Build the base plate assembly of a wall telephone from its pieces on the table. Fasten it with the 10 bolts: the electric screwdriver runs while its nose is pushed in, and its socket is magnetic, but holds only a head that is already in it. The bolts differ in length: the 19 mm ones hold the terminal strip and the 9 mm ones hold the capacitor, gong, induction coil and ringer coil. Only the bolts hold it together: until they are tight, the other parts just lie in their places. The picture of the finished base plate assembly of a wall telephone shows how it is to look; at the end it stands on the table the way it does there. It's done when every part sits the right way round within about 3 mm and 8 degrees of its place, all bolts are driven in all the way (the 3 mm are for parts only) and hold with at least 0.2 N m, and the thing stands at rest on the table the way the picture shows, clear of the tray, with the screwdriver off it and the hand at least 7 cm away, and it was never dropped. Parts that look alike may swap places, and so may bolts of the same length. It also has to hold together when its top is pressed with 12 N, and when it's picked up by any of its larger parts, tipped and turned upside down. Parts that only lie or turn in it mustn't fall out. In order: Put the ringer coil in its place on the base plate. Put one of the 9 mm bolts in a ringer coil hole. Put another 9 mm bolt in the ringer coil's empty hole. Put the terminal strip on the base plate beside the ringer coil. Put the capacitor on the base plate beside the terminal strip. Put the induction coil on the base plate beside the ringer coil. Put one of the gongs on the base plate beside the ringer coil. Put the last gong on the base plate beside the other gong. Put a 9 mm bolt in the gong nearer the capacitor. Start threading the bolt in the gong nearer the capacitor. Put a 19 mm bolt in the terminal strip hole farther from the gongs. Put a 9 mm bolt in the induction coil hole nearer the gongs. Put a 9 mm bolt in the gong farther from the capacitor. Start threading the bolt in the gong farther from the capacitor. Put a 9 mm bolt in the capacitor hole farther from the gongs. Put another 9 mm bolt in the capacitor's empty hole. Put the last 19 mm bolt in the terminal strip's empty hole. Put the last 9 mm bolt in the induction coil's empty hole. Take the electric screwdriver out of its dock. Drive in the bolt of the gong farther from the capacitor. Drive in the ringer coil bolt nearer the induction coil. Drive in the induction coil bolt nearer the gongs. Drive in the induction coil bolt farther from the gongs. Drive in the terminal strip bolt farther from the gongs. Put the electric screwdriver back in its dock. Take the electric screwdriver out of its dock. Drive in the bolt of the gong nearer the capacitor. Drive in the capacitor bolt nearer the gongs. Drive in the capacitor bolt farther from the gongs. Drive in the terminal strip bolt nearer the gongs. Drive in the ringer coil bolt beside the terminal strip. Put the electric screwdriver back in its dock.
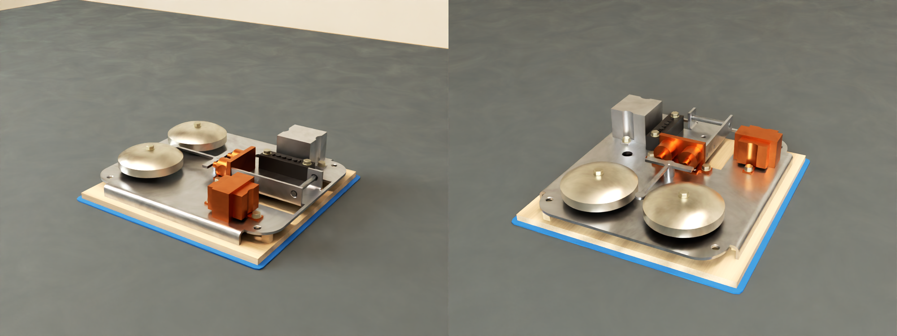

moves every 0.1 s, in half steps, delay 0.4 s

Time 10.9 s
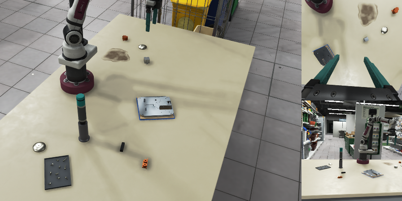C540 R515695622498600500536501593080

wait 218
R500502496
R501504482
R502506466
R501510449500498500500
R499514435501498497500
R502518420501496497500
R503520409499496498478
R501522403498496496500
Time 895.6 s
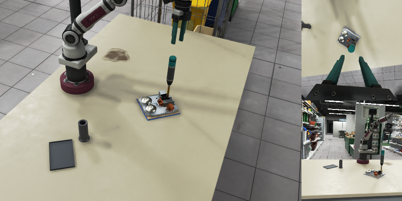C540 R542684570496599488564512576047

R501540502502500499500
R500534500
R497524499
R497512499
hold
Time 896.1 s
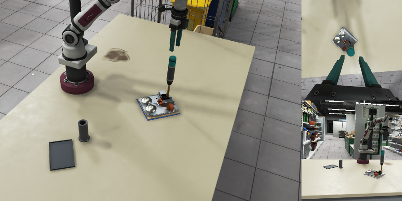C540 R541692569498600500553501585047

hold
hold
hold
hold
hold
hold
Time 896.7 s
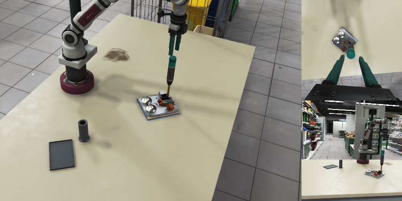C540 R540697569498600500553501585047

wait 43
R501504497
R500510496501500502500
R500520496
R499532498
R500546500
R501554502
R501558502
R498560501
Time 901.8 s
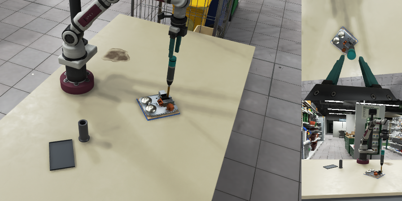C540 R540700568498600500553501585047

R498556501
R500548500
R500536500
R499526498
R500516500
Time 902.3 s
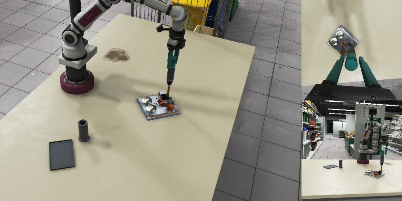C540 R540716568497600500553501585047

R500510500
hold
hold
hold
hold
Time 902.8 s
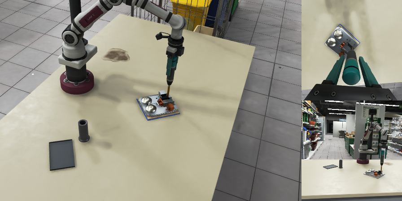C540 R540724568497600500553501585047

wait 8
R500500500500500500494
R500502500
R500504500
R501504502
R503504501
hold
R500504500
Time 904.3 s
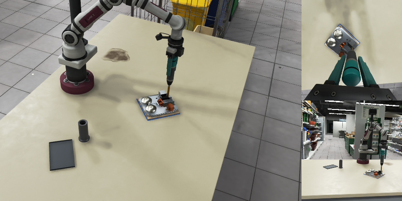C540 R540724568498600500553501585041

hold
R498504501
R498506501
R497506499
R499504498
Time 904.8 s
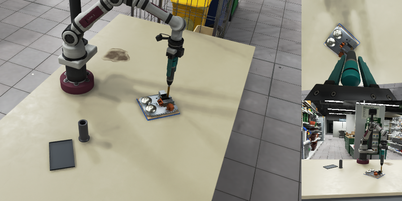C540 R540725568498600500553501585041

R500504500
R500504500
R500504500
R500504500
R499504498
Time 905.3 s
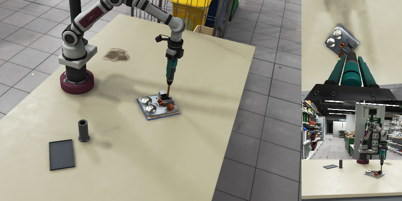C540 R540727568498600500553501585041

R497504499
hold
R500504500
R500506500
R500504500
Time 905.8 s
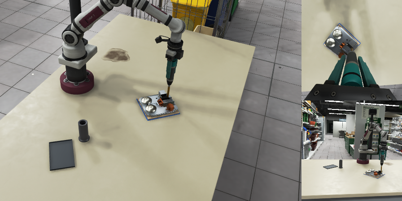C540 R540728568498600500553501585041

R500504500
R500504500
R500506500
R500506500
R500504500
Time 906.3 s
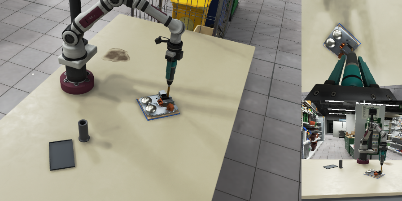C540 R540729568498600500553501585041

R500504500
hold
R500504500
hold
hold
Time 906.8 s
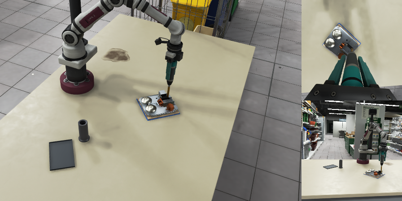C540 R540730568498600500553501585041

hold
hold
hold
hold
hold
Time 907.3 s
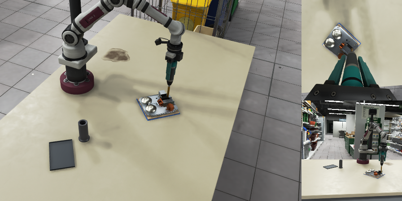C540 R540730568498600500553501585041

hold
hold
hold
hold
hold
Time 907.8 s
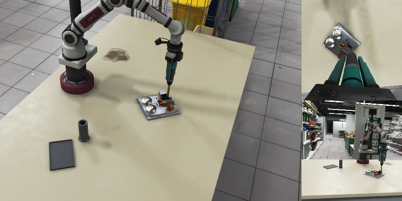C540 R540730568498600500553501585041

hold
hold
hold
hold
hold
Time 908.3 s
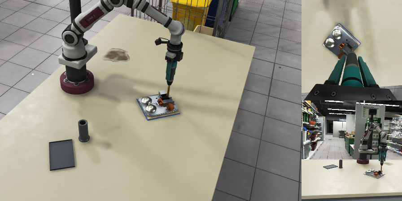C540 R540730568498600500553501585041

hold
hold
hold
hold
hold
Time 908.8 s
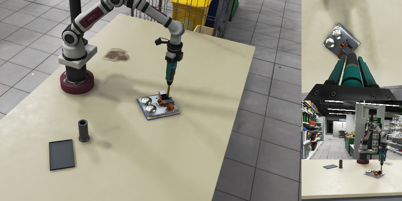C540 R540730568498600500553501585041

hold
hold
hold
hold
hold
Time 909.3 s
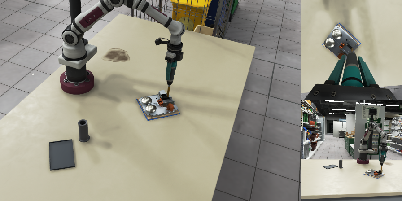C540 R540730568498600500553501585041

hold
hold
hold
hold
hold
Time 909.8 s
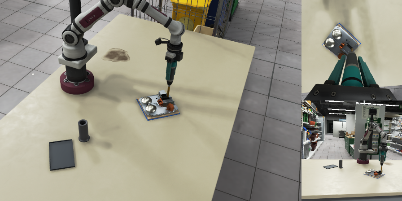C540 R540730568498600500553501585041

hold
hold
hold
hold
hold
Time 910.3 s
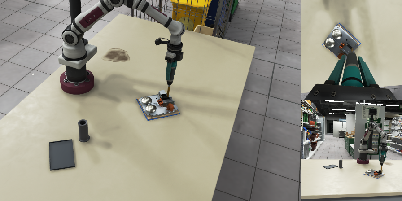C540 R540730568498600500553501585041

hold
R498504501500498500460
hold
R500502500500500500500
hold
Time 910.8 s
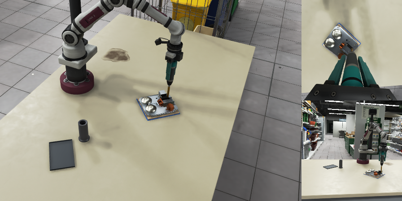C540 R540730568498600500553501585041

hold
hold
hold
hold
hold
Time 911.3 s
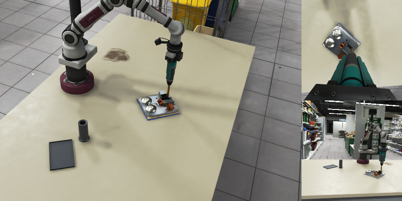C540 R540730568498600500553501585033

hold
hold
hold
hold
hold
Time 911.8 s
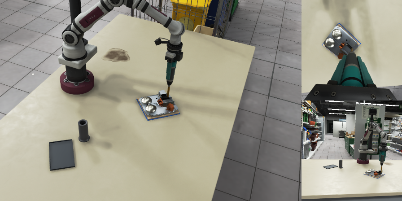C540 R540730568498600500553501585033

hold
hold
hold
hold
hold
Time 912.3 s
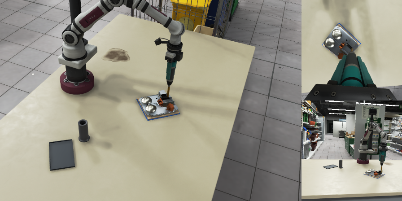C540 R540730568498600500553501585033

hold
hold
hold
hold
R499504498
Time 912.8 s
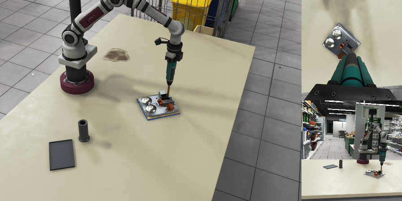C540 R540730568498600500553501585033

R499506498
R500508500
R502510499
R502510499
R500510500
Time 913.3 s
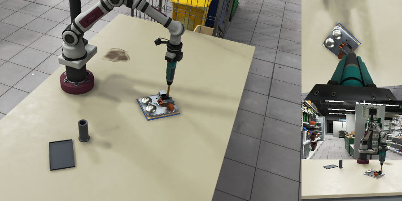C540 R540730568498600500553501585033

R499512498
R499514498
hold
hold
hold
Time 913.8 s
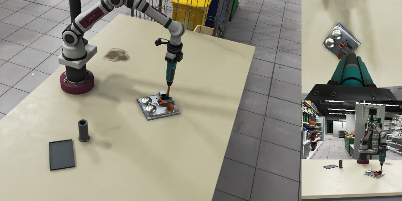C540 R540731568498600500553501585033

hold
hold
hold
hold
hold
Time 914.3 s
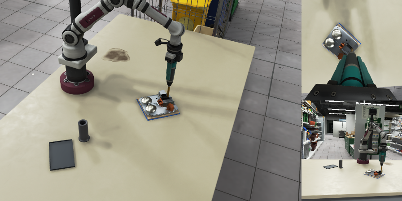C540 R540731568498600501553501585033

hold
hold
hold
hold
hold
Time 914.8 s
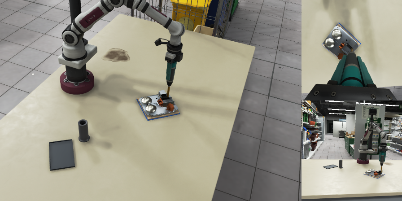C540 R540731568498600501553501585033

hold
hold
hold
hold
R499516498500500500500
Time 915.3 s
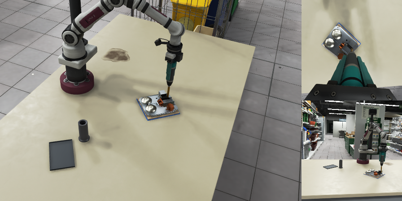C540 R540731568498600501553501585033

R498516496503500497500
R498516496505500496500
hold
R500516500503500497500
hold
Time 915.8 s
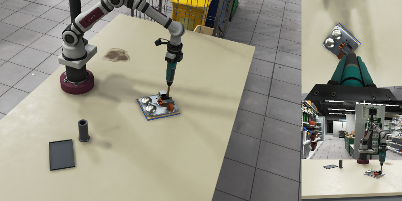C540 R540731568498600501553500585033

hold
hold
hold
hold
hold
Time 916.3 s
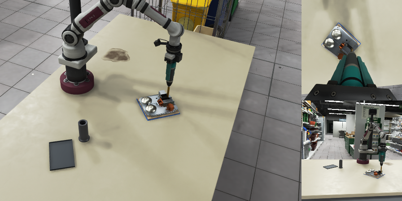C540 R539731568499600502553499585033

hold
hold
hold
hold
hold
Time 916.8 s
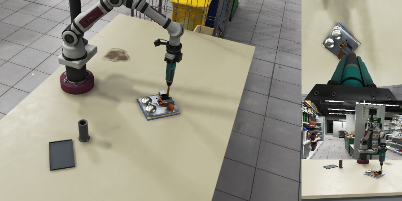C540 R539731568499600502553499585033

hold
hold
hold
hold
hold
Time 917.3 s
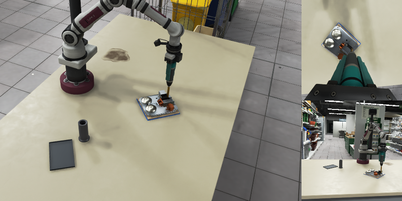C540 R539731568499600502553499585033

R501516497505500496500
R501516497508500494500
R501516497508500494500
hold
hold
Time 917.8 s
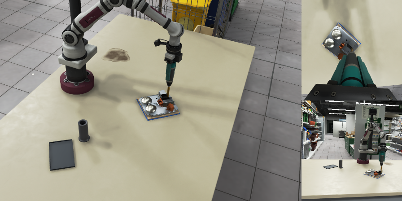C540 R539731568499600502553499585033

hold
hold
hold
hold
hold
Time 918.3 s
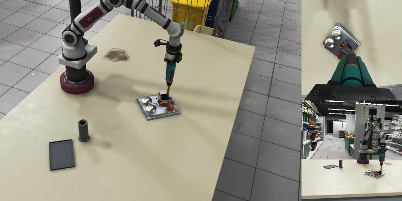C540 R539731567499600503553498584033

hold
hold
hold
hold
hold
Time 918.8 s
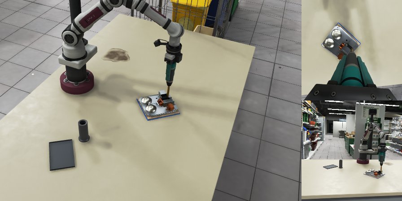C540 R539731567499600503553498584033

hold
hold
hold
hold
hold
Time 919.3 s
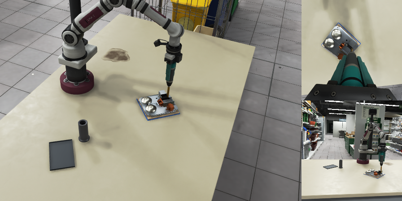C540 R539731567499600503553498585033

hold
hold
hold
hold
hold
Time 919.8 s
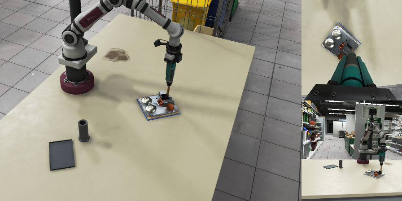C540 R539731567499600503553498584033

hold
hold
hold
hold
hold
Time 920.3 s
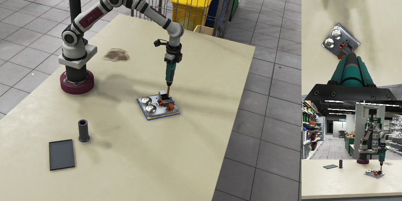C540 R539731567499600503553498584033

hold
hold
hold
hold
hold
